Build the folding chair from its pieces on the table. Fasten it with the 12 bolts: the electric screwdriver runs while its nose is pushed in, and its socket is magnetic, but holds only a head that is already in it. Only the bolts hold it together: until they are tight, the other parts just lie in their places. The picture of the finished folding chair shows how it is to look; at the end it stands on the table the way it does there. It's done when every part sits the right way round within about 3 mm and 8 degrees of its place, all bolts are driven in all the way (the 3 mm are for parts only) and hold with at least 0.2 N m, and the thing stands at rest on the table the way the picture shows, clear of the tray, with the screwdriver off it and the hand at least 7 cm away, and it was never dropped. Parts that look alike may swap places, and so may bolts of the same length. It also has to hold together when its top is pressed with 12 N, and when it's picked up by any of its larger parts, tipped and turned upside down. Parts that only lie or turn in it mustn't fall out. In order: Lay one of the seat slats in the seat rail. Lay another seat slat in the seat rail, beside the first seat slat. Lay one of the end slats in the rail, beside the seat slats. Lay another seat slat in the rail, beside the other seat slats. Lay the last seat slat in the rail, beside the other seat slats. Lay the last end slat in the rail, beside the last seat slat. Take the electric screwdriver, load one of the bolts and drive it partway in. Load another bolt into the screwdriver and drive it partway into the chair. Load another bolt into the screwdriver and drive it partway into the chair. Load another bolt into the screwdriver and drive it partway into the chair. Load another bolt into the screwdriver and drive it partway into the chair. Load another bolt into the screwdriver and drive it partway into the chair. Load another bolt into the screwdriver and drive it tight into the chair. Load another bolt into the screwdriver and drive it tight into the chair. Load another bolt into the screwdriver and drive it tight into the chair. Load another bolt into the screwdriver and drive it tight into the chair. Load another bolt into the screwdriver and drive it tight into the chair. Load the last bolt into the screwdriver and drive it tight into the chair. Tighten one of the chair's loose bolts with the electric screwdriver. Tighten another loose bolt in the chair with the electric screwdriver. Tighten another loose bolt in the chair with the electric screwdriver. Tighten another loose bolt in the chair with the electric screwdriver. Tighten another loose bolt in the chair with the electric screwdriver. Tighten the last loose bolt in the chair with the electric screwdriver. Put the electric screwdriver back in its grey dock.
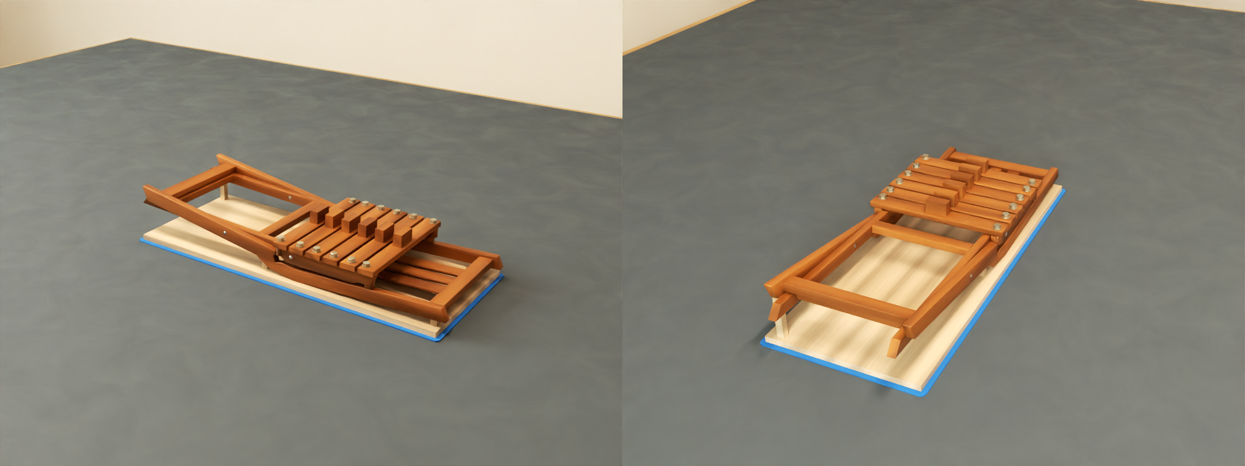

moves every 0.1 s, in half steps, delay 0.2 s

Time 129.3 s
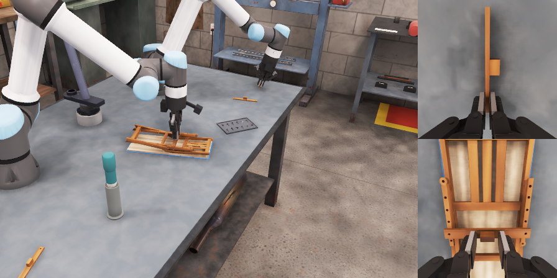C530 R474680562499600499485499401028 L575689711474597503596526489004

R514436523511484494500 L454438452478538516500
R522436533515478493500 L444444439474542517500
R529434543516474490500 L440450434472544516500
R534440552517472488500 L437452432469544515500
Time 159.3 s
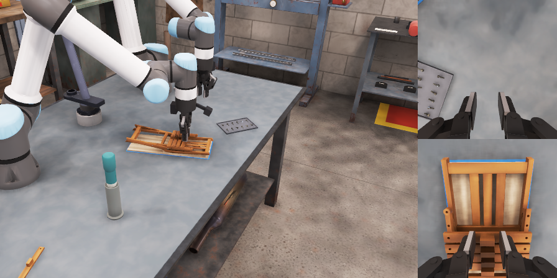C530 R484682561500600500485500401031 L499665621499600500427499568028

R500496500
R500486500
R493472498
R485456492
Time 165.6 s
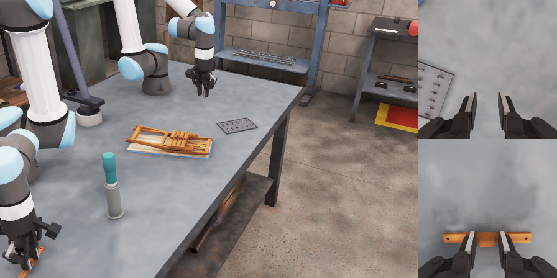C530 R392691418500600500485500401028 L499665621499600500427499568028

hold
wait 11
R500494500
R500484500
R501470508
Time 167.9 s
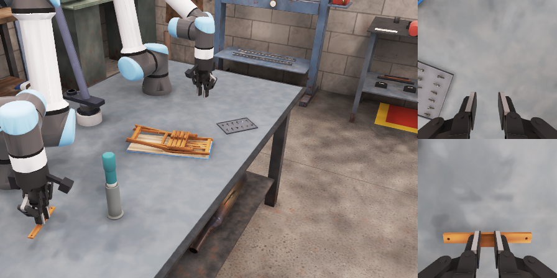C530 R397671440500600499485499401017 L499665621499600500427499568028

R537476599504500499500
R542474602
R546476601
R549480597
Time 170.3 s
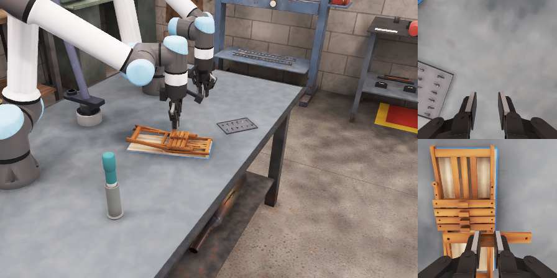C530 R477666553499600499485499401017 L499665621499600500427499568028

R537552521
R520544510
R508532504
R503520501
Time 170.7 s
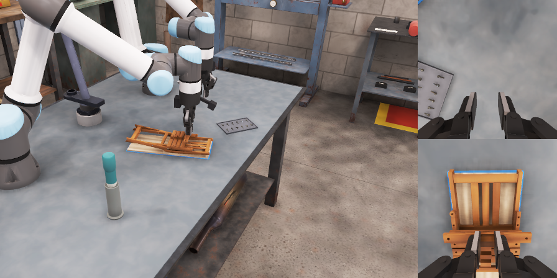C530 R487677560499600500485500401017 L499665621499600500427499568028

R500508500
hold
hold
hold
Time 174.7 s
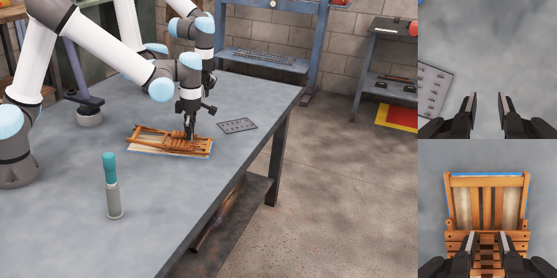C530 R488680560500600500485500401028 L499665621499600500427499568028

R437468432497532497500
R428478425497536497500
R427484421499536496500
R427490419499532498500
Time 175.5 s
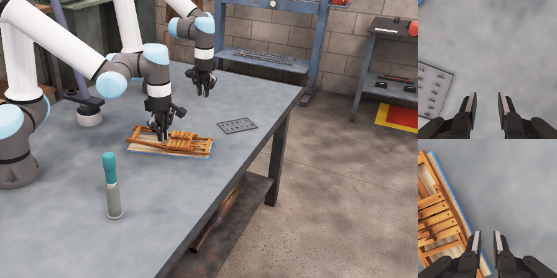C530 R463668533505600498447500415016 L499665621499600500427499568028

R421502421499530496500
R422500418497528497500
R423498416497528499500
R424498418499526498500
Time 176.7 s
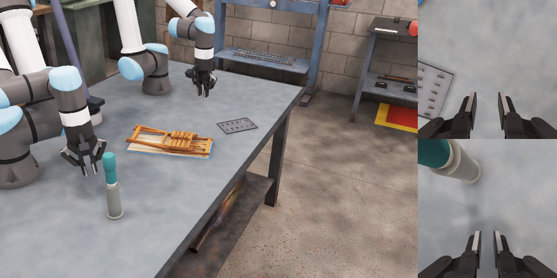C530 R414669481512599494407509463016 L499665621499600500427499568028

R425504422501528497500
R423504420501528496500
R425506420501526496500
R425508420501528496500
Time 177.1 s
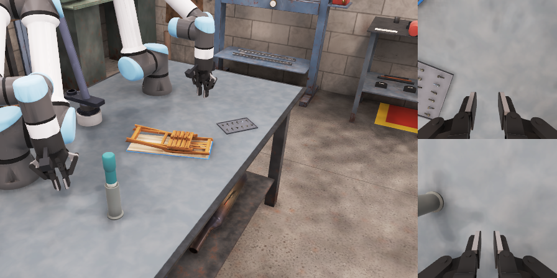C530 R398669465514599493402513483016 L499665621499600500427499568028

R427508419501528497500
R426508417501528496500
R425508415501528496500
R427510413503530495500
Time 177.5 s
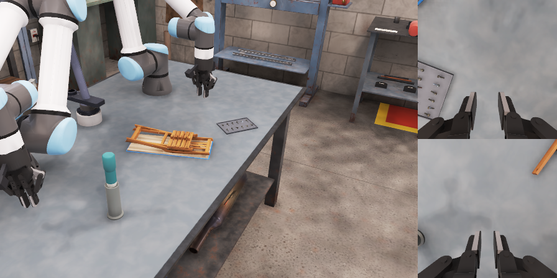C530 R383671447516598491401517503016 L499665621499600500427499568028

R428512412503532495500
R429516414502532493500
R432520415502534493500
R437526420502534493500
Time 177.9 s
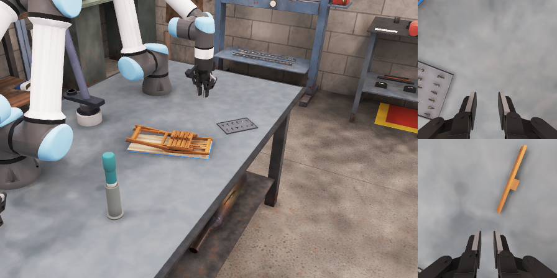C530 R367673429519598490406521526016 L499665621499600500427499568028

R451530430500528494500
R470536449499520496500
R487538466499512498500
R496532482
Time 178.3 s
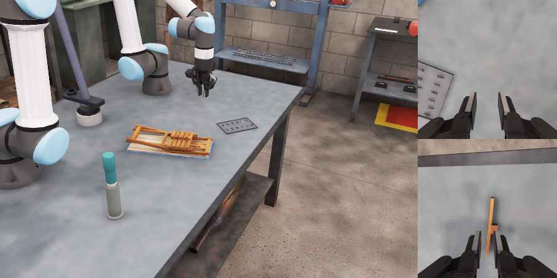C530 R354678412522597488416525547016 L499665621499600500427499568028

R502522493
R504510499
hold
hold
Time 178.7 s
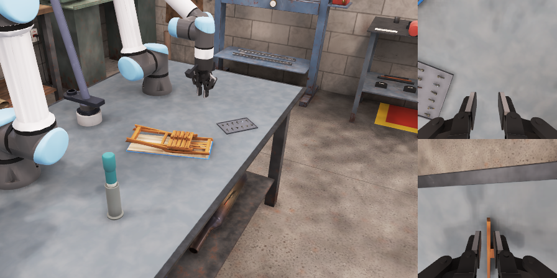C530 R352685408522597487418525552016 L499665621499600500427499568028

hold
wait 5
R500504500
R498510501
R500514500499500498500
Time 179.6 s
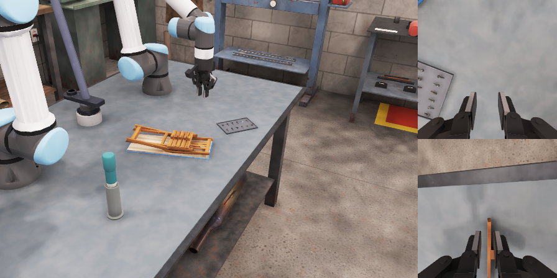C530 R352685408522597487418526552016 L499665621499600500427499568028

R502516499
R504518499
R504516499
R502512499
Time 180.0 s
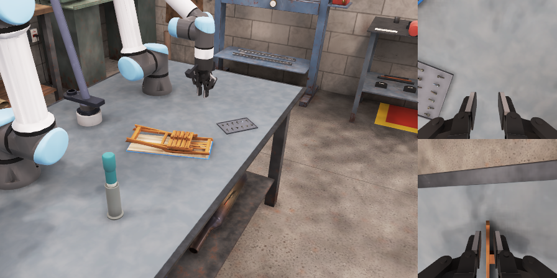C530 R352688408522596486419526552016 L499665621499600500427499568028

hold
R500502500
hold
R500502500500500500484
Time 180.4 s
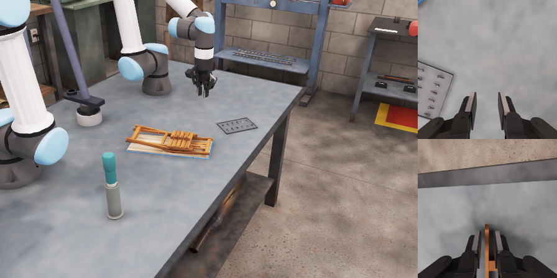C530 R353691407522596486418526552016 L499665621499600500427499568028

hold
hold
hold
hold
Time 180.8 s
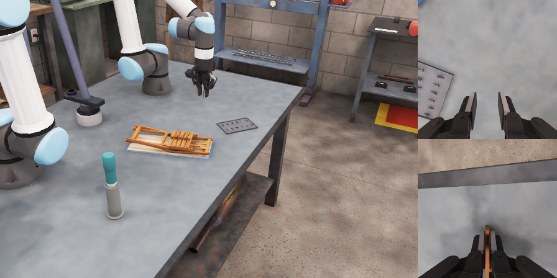C530 R353691407522596486418526552004 L499665621499600500427499568028

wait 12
R500494500
R500486500
R503470503
R508452506501500502500
R518436515504500507500
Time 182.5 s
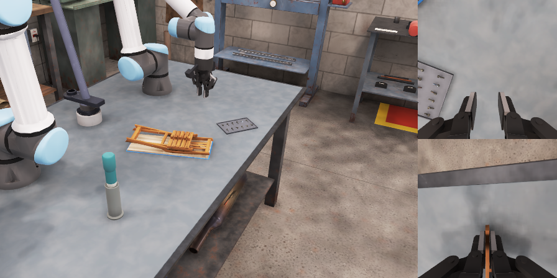C530 R353689408522596486419526552004 L499665621499600500427499568028

R529426530508500512500
R537422542510498516500
R544422549510498518500
R551424552512498517500
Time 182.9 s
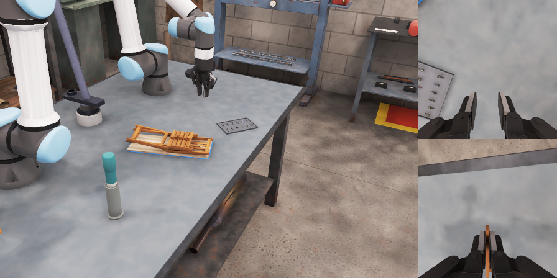C530 R358675412516598489417520552004 L499665621499600500427499568028

R554432556512500517500
R557436557512500517500
R560440560512498517500
R561444562512498517500
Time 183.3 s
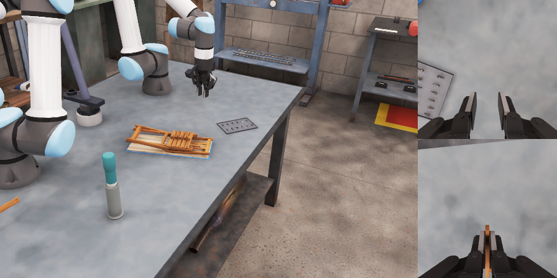C530 R369659424503600496415505553004 L499665621499600500427499568028

R562444566513500519500
R565448567513500519500
R568450570514498516500
R566454571514498516500
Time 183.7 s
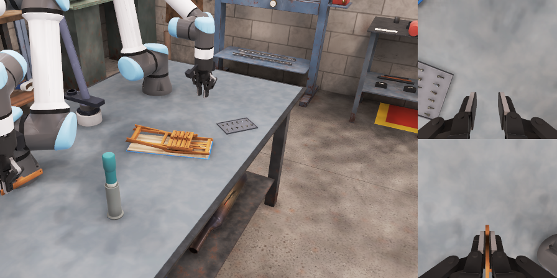C530 R382646438489599503415489552004 L499665621499600500427499568028

R566458571512500517500
R568464570513500519500 L499496498
R569472574515500518500 L496490495499502498500
R567480575514500516500 L491478486499506498500
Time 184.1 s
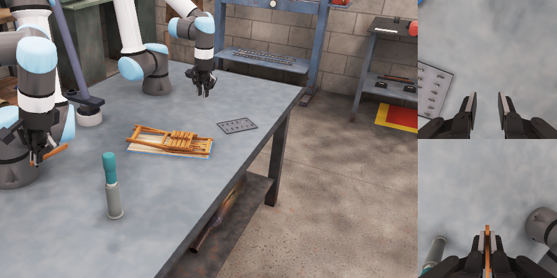C530 R396636453475596510417474549004 L499665621499600500427499568028

R572484575514500516500 L484466472497510497500
R575490574515500518500 L474460454496520493500
R575494574515500518500 L465460438496530489500
R574500576515500518500 L458462425496536487500
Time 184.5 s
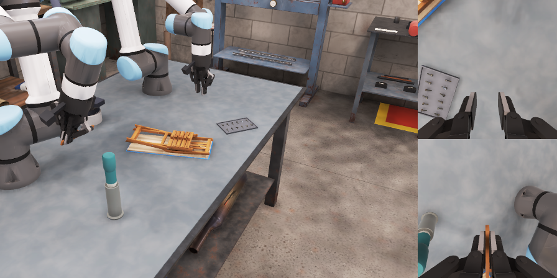C530 R411631469463591517421459546004 L497660616502600499431502572028

R572504577513500519500 L458466417495538485500
R572510577515502518500 L454472414495540485500
R572516577515502518500 L450476413497540486500
R572522577515502520500 L450480413497538484500
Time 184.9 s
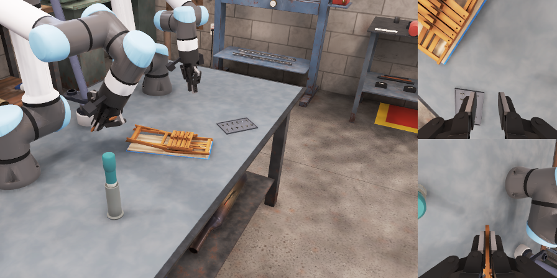C530 R427631486450583523428445541004 L487652599512599495454510588028

R572528575515500520500 L452480413497538484500
R572534575515500520500 L453484410499538484500
R566538573515502518500 L456488411501536483500
R564546571513502521500 L455490410502538480500
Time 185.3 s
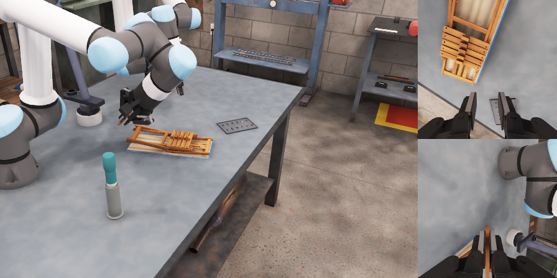C530 R442636502438572530437431535004 L477647580522597489483515598028

R562556566513502521500 L452490408502538480500
R555562558515502518500 L454492408504538480500
R546564550514500516500 L458496406505540477500
R536560539509500514500 L468508411505540477500
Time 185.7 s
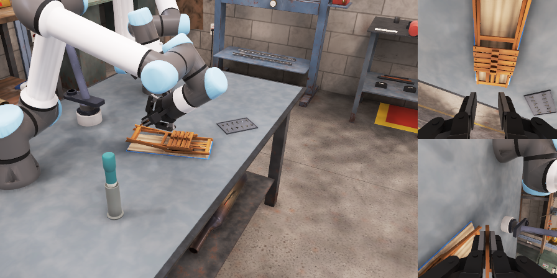C530 R456646517428559536448420529004 L466644560532593484514512598028

R524556528506502511500 L478520421505538477500
R513542515504502505500 L493528441504528482500
R509530508 L508534460503516489500
R505516503 L515532474501508496500
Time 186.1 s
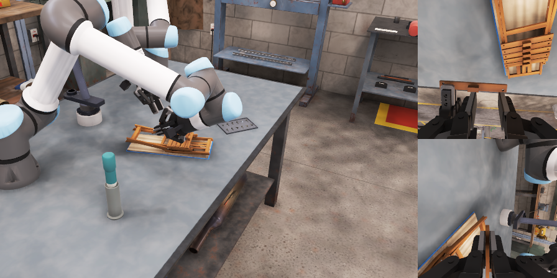C530 R463658524423550540456413524004 L460647542542588479542502591028

R501500502 L499498498498500501500
L501496496498500501500
hold
hold
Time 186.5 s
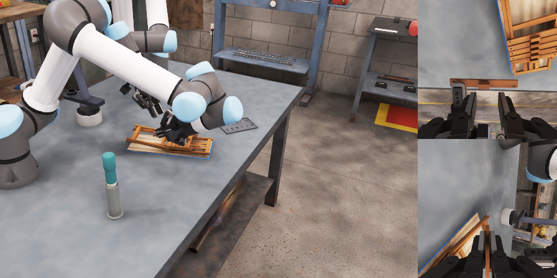C530 R463659524423550540456413524004 L460648540543587477544501590028

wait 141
R500500500 L502498499
R498496501497502503500 L504502501496502501500
R499494503494502506500 L509504501493504504500
R499492503489504512500 L509508503485506513500
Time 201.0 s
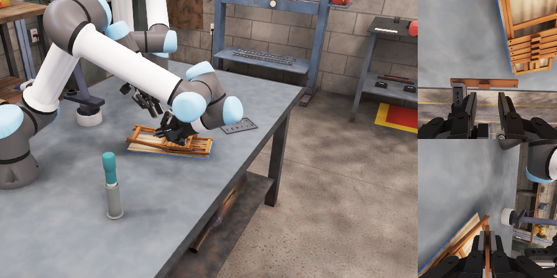C530 R463659524423550540456413524004 L460647539543587477545502589028

R497492503485506518500 L508506504477510518500
R497494503483508518500 L509510503479512518500
R499498503482506516500 L510514499484510514500
R500502500487504513500 L509518495491504509500
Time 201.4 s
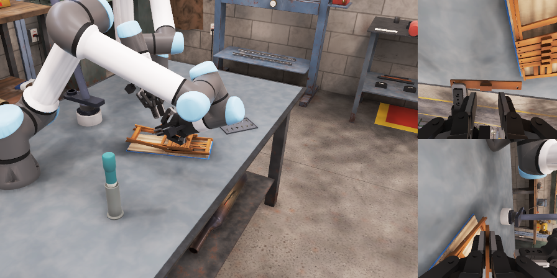C530 R463657525420546539466412534004 L462649540533587464549517586028

R500504500492502507500 L506516492
L503512495
R500500500
hold
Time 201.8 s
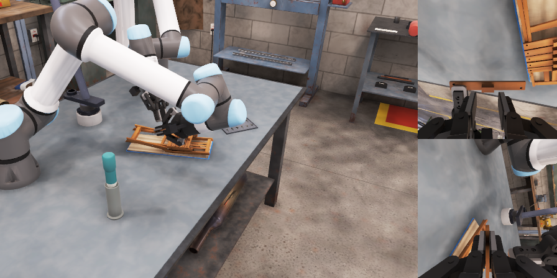C530 R463658525418543537474413542004 L464652539527587458550525583028

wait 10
L501506497
L504512494
L506516494501500502500
L506514494
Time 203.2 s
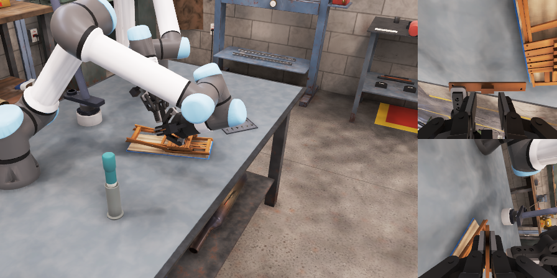C530 R463658525418543537474413542004 L464653539527587458550525583028

L504514494
L503510495
L503506497
L503504497
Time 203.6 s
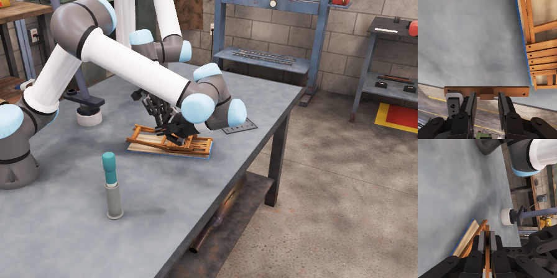C530 R463658525418543537474413542004 L465656537526587458550525583028

hold
hold
L500500500500500500472
hold
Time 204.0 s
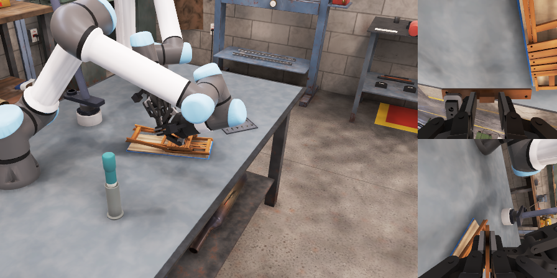C530 R463658525418543537474413542004 L465657537526587458550525583028

hold
hold
R500500500
hold
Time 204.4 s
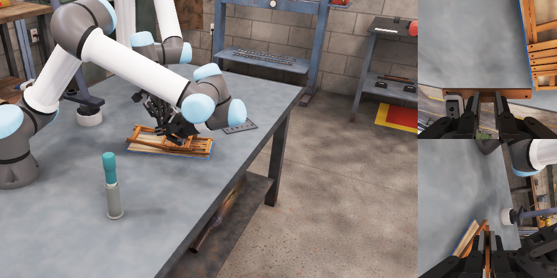C530 R463658525418543537474413542004 L465657537526587458550525583017

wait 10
R500500500501500502514
R500500500501500502510
R500500500500500500500
hold
hold
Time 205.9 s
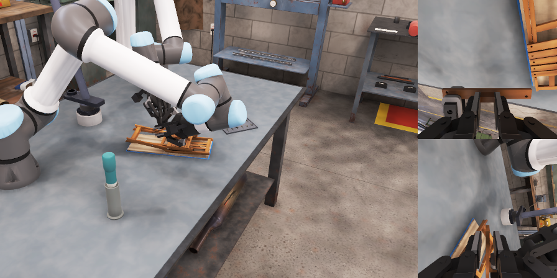C530 R463658525417543537474413542016 L465657537526587458550525583017

R506498498
R513494496
R522488490
R530482484
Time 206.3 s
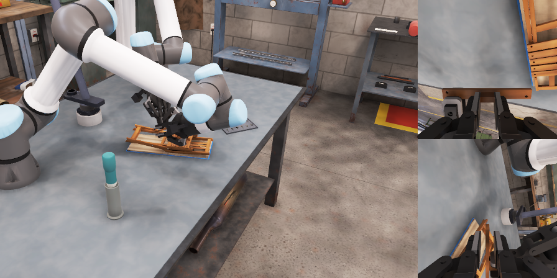C530 R464657525417543537474413542016 L465657537526587458550525583017

R536468475497500491500 L497494505
R537454466493500479500 L497486509
R523440461487498466500 L503478520504496505500
R506438456484498457500 L513478532510492511500
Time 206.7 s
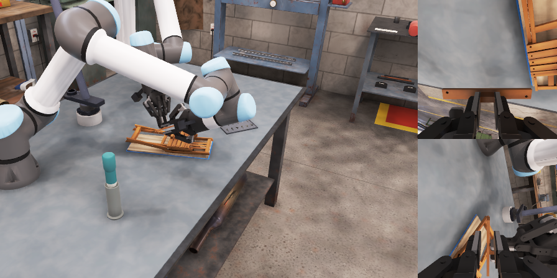C530 R470652521420548536469416544016 L465656537526587458550525583017

R492434456482498453500 L532490540517488520500
R482434453480496452500 L551510546523482524500
R475436456479496450500 L565528550525480525500
R470436455478496448500 L572536550527478523500
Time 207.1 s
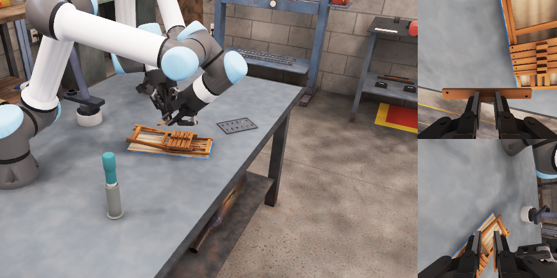C530 R471638511439574528445435552016 L470654545519593468541522588017

R468446456479496450500 L570548544527480523500
R468454456477494451500 L566556539526480521500
R473472463478496453500 L553562531524482515500
R478490472482496458500 L537560521518488511500
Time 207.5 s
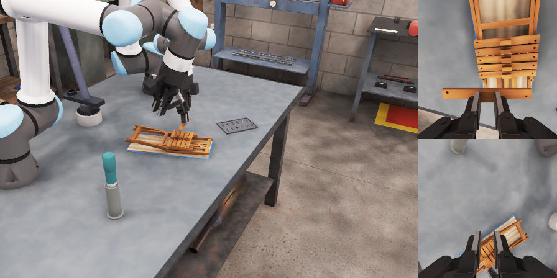C530 R465626501470594514425468558016 L485663555506599488523510597017

R483510480486496471500 L521556512510492505500
R487524487490498482500 L508548506504496501500
R494526494495500491500 L503534501
R497516499 L500520500
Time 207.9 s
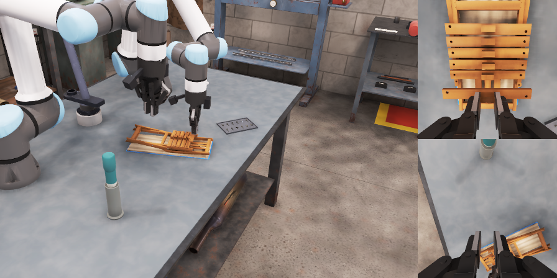C530 R461625495495600502418495558016 L492676559499600500514500599017

L500508500
R501502502
R500502500
hold
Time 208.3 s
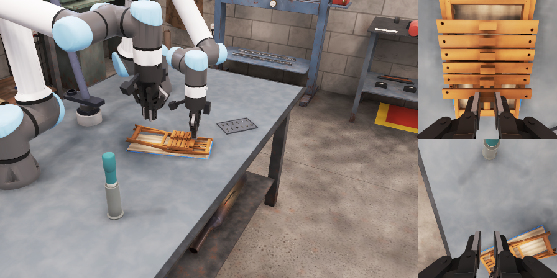C530 R460628495498600501418498558016 L492679559499600500514500599017

R500500500
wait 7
L500504500
L500508500502502499500
L498510501
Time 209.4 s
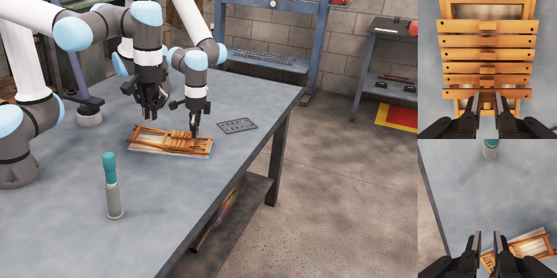C530 R460628495498600501418498558016 L492679559499600500514500599017

L498510501
L500508500
L500506500
hold
